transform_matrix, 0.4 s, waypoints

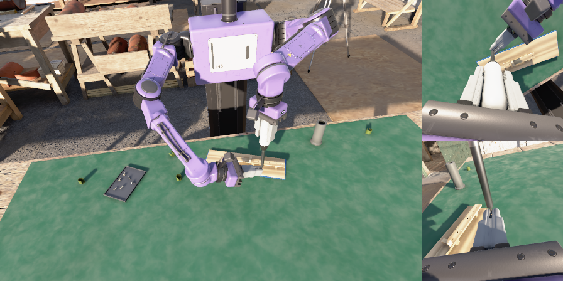R 581 7 79, -8 96 -25, 100 9 0, 2. L 580 19 246, 0 0 -100, -80 -60 -1, 32. Base. Camera 1143 -174 779, -73 4 -68, 11 99 -7
right matrix: -0.024 0.996 -0.084 0.581 0.254 0.087 0.963 0.007 0.967 0.002 -0.255 0.079; gripper: 0.002
left matrix: 0.603 -0.798 0.005 0.580 -0.798 -0.603 0.002 0.019 0.001 -0.005 -1.000 0.246; gripper: 0.032
base: 0.000 0.000 0.000

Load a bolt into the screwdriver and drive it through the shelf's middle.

right matrix: -0.024 0.996 -0.084 0.581 0.262 0.087 0.961 0.007 0.965 0.001 -0.263 0.079; gripper: 0.017
left matrix: 0.603 -0.798 0.004 0.580 -0.798 -0.603 0.008 0.020 -0.004 -0.008 -1.000 0.248; gripper: 0.022
